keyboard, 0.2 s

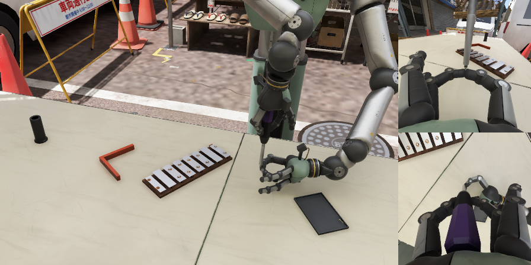R 198 586 899, -6 99 10, 86 0 51, 21, tips 0 -21 144, 23 87 142, 0 17 145, -23 78 145. L 194 732 897, -100 0 -1, -1 0 100, 0, tips 0 8 129, 23 -78 145, 0 -5 130, -23 -77 145. Base. Camera 808, 0 56 83, 100 -1 0

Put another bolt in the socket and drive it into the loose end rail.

R> f3 x15
